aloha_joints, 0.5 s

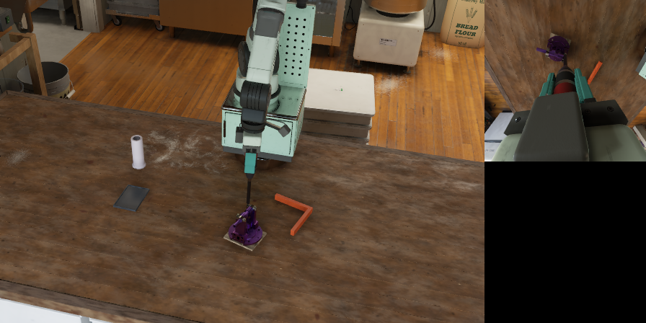R joints -28 24 -20 119 10 39 80, 402 38 251, 1 -3 -100, -98 -18 0, 37. Camera 1693 292 1228, -79 -17 -59, -23 97 3
[-0.481, 0.415, -0.357, 2.071, 0.177, 0.687, 1.398, 0.39]

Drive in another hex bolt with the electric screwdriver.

[-0.479, 0.421, -0.355, 2.072, 0.180, 0.680, 1.395, 0.00]
